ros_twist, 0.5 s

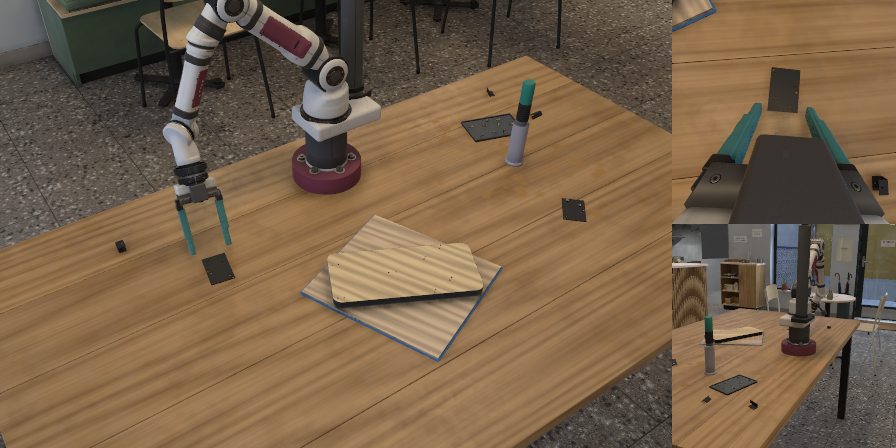R 115 -370 40, 49 -9 -87, -18 -98 0, 65. Camera 1183 -754 1045, -63 42 -65, 55 83 0

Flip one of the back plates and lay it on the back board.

twist: {linear: {x: 0.009, y: -0.002, z: -0.040}, angular: {x: 0.00, y: 0.00, z: 0.00}}
gripper: {position: 0.065}
